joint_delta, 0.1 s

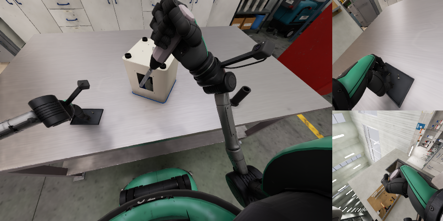R joints 11 12 -6 136 116 -37 19, 381 -44 384, -29 84 46, 91 9 41, 0, tips 36 65 102, 20 36 71, 5 35 71, -9 31 69, -21 28 67. L joints 63 69 -73 129 28 -86 114, 476 258 11, 14 -13 -98, -68 -73 0, 4, tips 17 -33 106, 18 -61 108, 6 -43 74, -10 -41 66, -21 -39 59. Torso joints 175. Base. Camera 168 -18 443, 51 -15 -85, -22 -98 5

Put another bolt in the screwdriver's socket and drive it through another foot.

R500515497500516508485500t498509494i501506482m499506482r498508477l498512477 L499495500496499494505499t500499500i500501500m500500500l500500500
